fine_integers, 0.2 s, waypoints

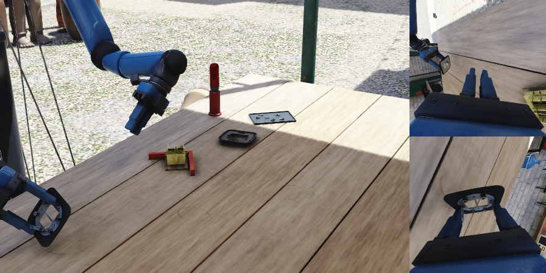R 611 -444 92, 68 41 -61, 36 54 76, 70. L 555 -43 143, -15 -72 -68, 15 66 -74, 15. Base. Camera 1519 -1169 740, -50 77 -39, 84 54 -2
61086,-44404,9195,8863,22480,9477,7009,55487,-4349,14310,-2991,-27922,12255,1456,0,0,0

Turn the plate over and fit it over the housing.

60055,-41691,9694,11158,21666,11827,6013,54324,-3851,14630,-126,-26373,14054,1456,-7,-15,-1
